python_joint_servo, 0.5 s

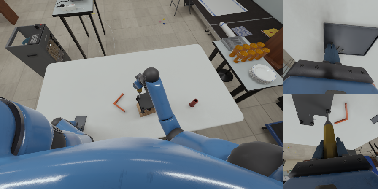R joints -31 13 112 7 -99 -13, 490 68 348, 31 34 -89, -74 68 0, 36. L joints 67 7 64 3 -78 -160, 220 524 17, 0 -13 -99, 100 -4 0, 2. Torso joints 831. Base. Camera 93 5 977, 46 4 -89, 9 -100 0
right.servo_j([-0.547, 0.232, 1.961, 0.130, -1.728, -0.233])
right.gripper.move(0.036)
left.servo_j([1.166, 0.118, 1.112, 0.052, -1.359, -2.792])
left.gripper.move(0.002)
torso.move(0.831)
base.move(0.000, 0.000, 0.000)

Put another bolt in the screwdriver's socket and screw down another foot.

right.servo_j([-0.546, 0.228, 1.953, 0.137, -1.715, -0.230])
right.gripper.move(0.027)
left.servo_j([1.164, 0.122, 1.106, 0.052, -1.358, -2.790])
left.gripper.move(0.000)
